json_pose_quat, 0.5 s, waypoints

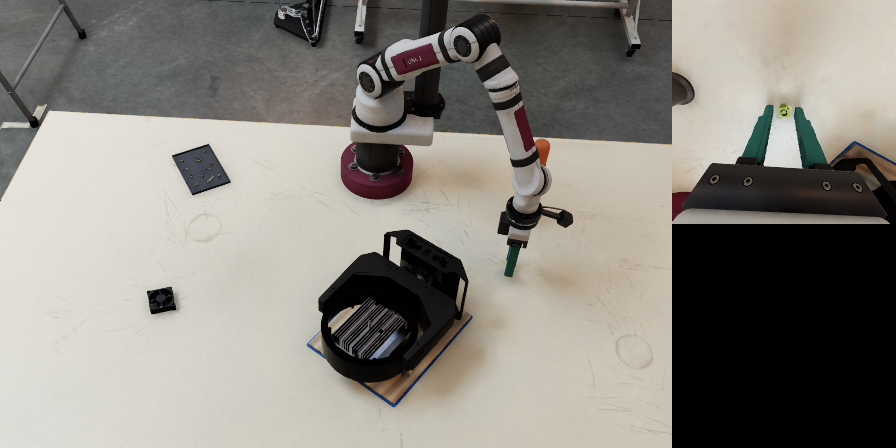R 273 294 25, 0 0 -100, 99 -17 0, 30. Camera 1338 30 1267, -68 -6 -73, -9 100 0
{"arm": {"position": [0.273, 0.294, 0.025], "rotation": [0.000, -0.765, -0.644, 0.001], "gripper": 0.030}}

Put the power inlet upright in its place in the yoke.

{"arm": {"gripper": 0.017}}
